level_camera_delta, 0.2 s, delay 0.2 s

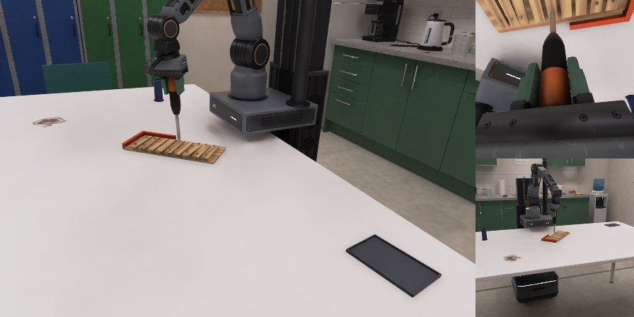R -193 272 1128, 11 99 13, -96 7 28, 33. Base. Camera 469, 1 41 91, 100 -3 0

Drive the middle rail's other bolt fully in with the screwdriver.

R500502500500500500467 B500500500
